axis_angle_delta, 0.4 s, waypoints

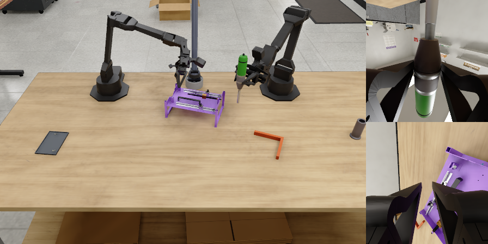R 275 -73 174, 72 -7 -69, -69 -16 -70, 17. L 388 180 267, 75 -66 9, 66 75 0, 36. Camera 1519 -42 956, -78 -1 -63, -1 100 -1

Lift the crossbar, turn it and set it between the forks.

right position: -0.2 4.5 -0.3; rotation: 0.32 0.72 -0.62 29.5
left position: 0.5 3.5 0.0; rotation: -0.05 0.13 0.99 4.0; gripper: 2.6
